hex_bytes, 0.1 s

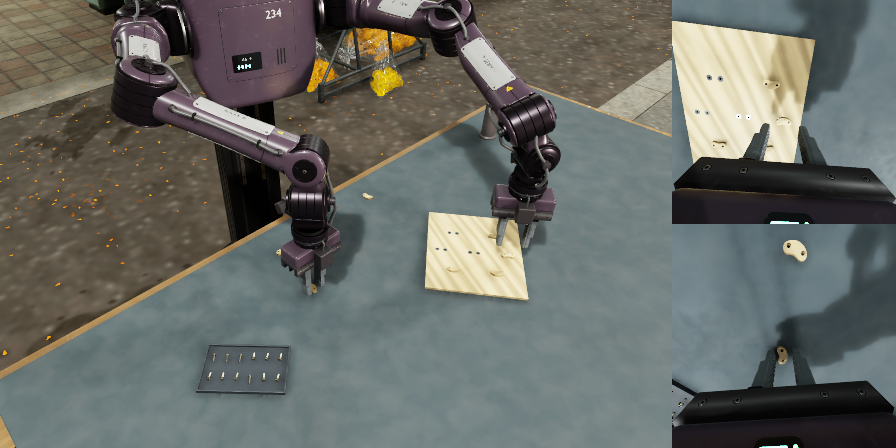R -50 760 735, 0 100 0, 72 0 70, 24. L 358 717 818, 0 100 0, 99 0 -14, 40. Base. Camera 772, 0 64 77, 100 1 0

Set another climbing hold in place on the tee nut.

800800800800800800CFF800800800800800800A2B800800800
